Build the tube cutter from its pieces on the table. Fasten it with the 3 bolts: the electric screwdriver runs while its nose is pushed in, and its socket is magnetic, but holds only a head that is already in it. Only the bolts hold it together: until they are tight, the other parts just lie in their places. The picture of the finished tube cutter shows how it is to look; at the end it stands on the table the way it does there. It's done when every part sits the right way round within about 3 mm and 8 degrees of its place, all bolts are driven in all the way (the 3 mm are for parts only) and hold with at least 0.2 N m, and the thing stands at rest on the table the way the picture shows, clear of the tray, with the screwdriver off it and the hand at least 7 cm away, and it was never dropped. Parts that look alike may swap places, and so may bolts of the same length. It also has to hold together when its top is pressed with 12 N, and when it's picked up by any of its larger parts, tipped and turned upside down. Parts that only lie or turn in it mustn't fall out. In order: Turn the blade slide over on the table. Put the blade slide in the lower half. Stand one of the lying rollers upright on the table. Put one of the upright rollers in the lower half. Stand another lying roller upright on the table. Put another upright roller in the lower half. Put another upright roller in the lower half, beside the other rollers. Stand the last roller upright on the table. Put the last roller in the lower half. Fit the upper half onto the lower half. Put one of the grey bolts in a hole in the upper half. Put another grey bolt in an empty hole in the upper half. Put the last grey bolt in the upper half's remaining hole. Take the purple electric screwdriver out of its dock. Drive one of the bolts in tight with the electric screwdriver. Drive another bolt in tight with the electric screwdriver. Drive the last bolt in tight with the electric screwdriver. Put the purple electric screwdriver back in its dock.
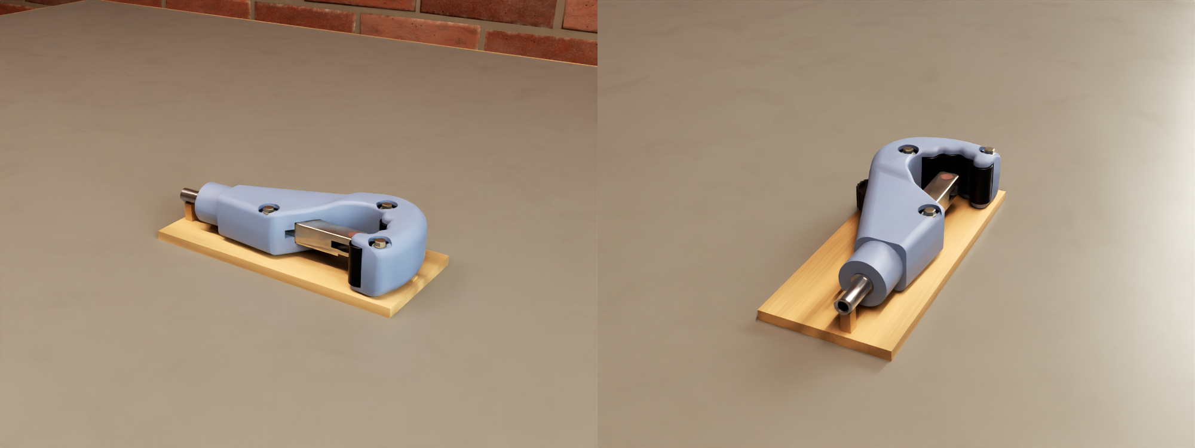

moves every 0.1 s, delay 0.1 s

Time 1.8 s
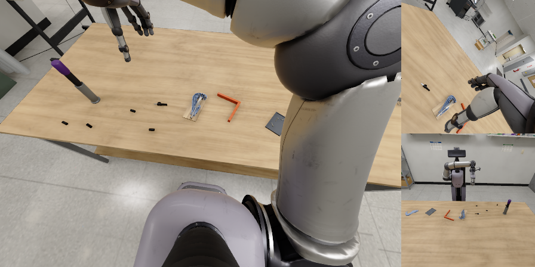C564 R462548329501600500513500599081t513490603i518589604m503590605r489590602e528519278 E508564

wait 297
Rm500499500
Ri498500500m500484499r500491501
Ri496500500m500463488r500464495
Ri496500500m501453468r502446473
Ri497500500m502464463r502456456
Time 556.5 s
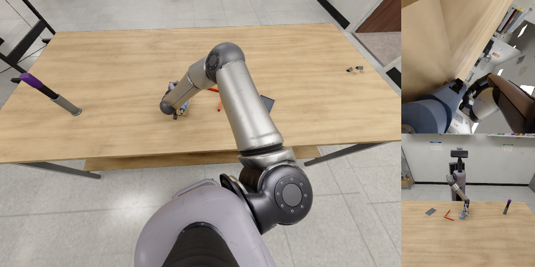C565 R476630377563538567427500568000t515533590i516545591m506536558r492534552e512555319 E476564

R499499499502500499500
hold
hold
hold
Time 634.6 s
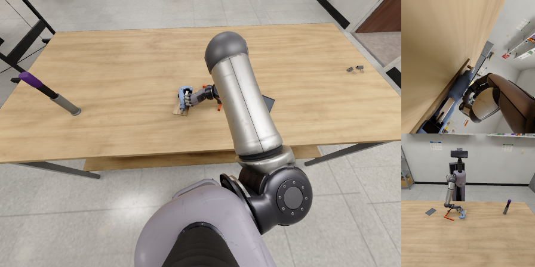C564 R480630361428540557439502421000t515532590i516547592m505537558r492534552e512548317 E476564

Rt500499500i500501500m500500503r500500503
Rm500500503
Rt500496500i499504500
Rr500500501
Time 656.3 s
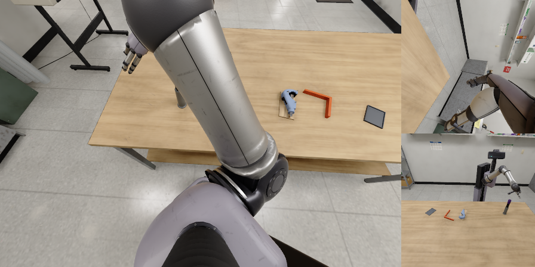C565 R446574351440576524463500407081t513489603i520585606m505589606r492534555e491519293 E460564

Rt499502501i500502500m500499500
R501499499500501499500
R502499500499503498500t500501500m500500499
R506499501498508496500t500508501i500492500m500492500
R510498502497513493500t500512501i500487500m500489500
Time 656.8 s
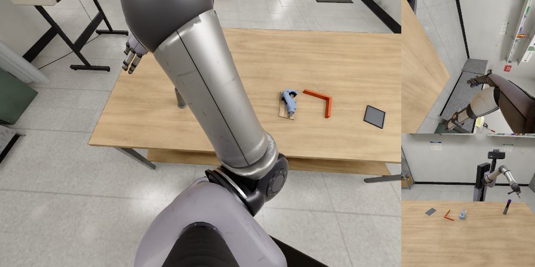C565 R447574352444578526458499409077t513493604i520582606m505584605r492534555e491518293 E460564

R515498504495518490500i500488500m500488500
R518498506492523488500i500496500m500490500
R520498507490525487500t500504499i500497500m500495500
R520498508489526487500t500503498m500496500
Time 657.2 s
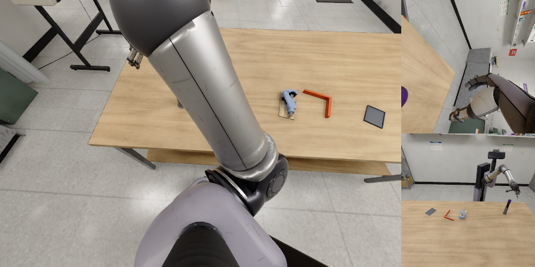C565 R453574354460587530438499422057t513504605i520574605m505573605r492534555e490517289 E460564

R520498508489526488500t500499500i500495500m500497500
R521498509487527489500t500511500i499491500m500491499r500500498
R522498510486528490500t501522498i499488499m500488498
R522498510486527491500t501520498i499491499m500491498r500500497
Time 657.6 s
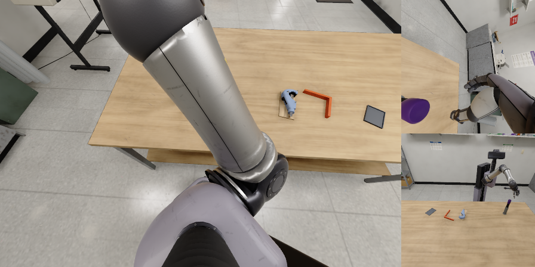C565 R462574358483595526416499446039t513514605i519565605m505565605r492534554e489518289 E460564

R522499510485527492500t500493500i501507500m500507501r500500502
R522499509484527493500r500500502
R523499510484527495500
R523499510484526497500m500503500
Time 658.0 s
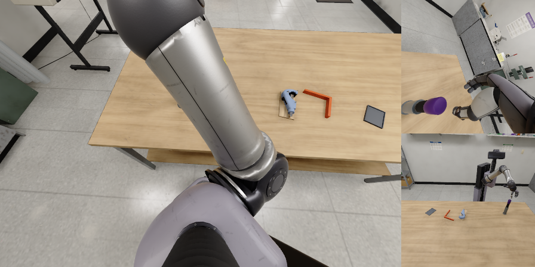C565 R471574361498599510403500476050t513509605i520571605m505571605r492534555e489519292 E460564

R521501509485524498500
R519504507486522499500
R515508505490517499500
R510510502493512500500
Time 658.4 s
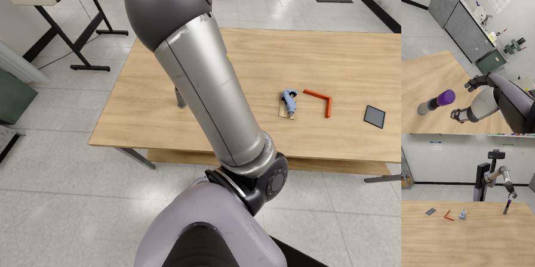C565 R478575363500600493400500504052t513507605i520571605m505572605r492534555e491520296 E460564

R505510500
R502508499
R500506499500501500500
hold
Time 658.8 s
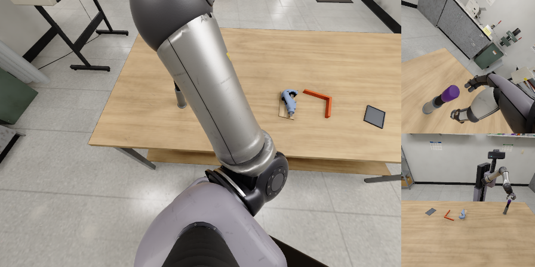C565 R479579363499600490400500509052t513507605i520571605m505572605r492534555e491521297 E460564

hold
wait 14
R498500497
R496501495
R493504492
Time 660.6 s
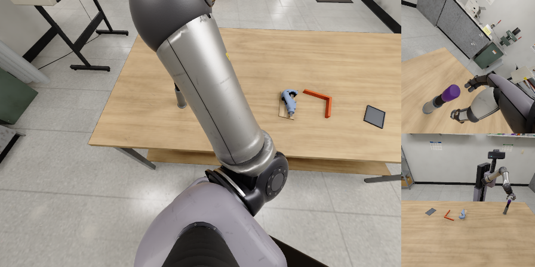C565 R479579363499600490400500510052t513507605i520571605m505572605r492534555e490521296 E460564

R489510489
R489517488
R491524490
R496526493
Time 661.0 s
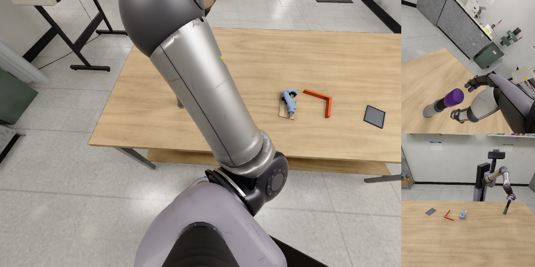C565 R476585360499600490400500510052t513507605i520571605m505572605r492534555e488522294 E460564

R499526496
R500521497500499500500
R500515497
R500508497
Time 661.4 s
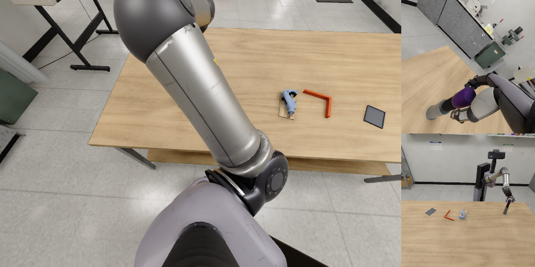C565 R475593359499600490400500509052t513507605i520571605m505572605r492534555e486524296 E460564

hold
hold
hold
hold
hold
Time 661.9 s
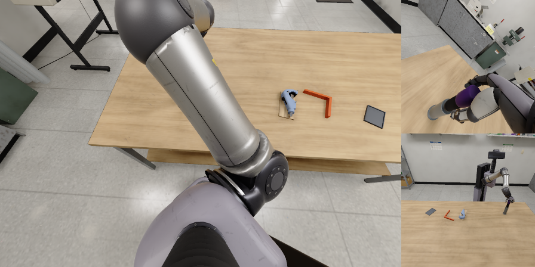C565 R475594358499599490400500509052t513507605i520571605m505572605r492534555e486524296 E460564

hold
Rt500503500i500495500m500495500
hold
Rt500503500i500495500m500495500
Rt500503500i500495500m500495500
Rt500503500i500495500m500495500
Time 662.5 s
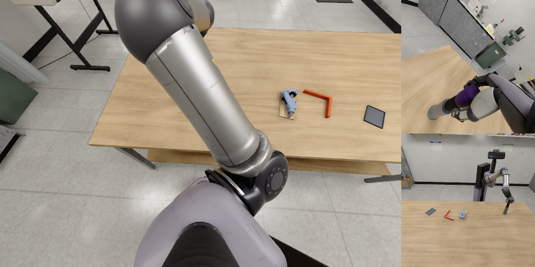C565 R475594358499600490400500509042t513510605i520565605m505565605r492534555e486524296 E460564

Rt500503500i500495500m500495500
Rt500504500i500495500m500495500
Rt500505500i500495500m500495500
Rt500505500i500495500m500499500
